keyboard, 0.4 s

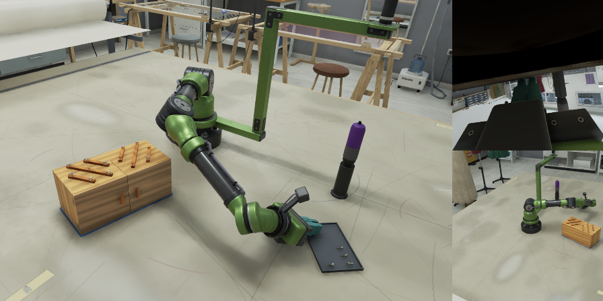R 250 567 622, 79 45 42, -47 0 89, 6. Camera 1348, 3 51 86, 100 -6 0

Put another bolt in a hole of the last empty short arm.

> a35 r35 w8 k2 e7 j5 x6
